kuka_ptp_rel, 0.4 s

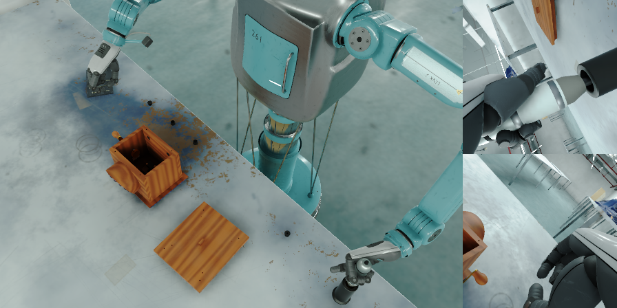R joints 36 55 -31 119 40 -68 34, 515 -269 240, 18 4 -98, 97 18 18, 3, tips 18 34 107, 18 60 108, 6 43 74. L joints 19 93 -72 91 -105 -45 116, 419 575 162, 82 45 -37, -50 86 -6, 0, tips 65 -96 78, 21 -30 74, 4 -29 61. Torso joints 346. Base. Camera 802 579 1042, -40 -44 -80, -74 67 1

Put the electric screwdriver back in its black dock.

R: GRIP(2.6)
L: PTP_REL {A1 -0.09, A2 -0.68, A3 0.00, A4 -0.76, A5 -0.29, A6 -0.11, A7 0.11}
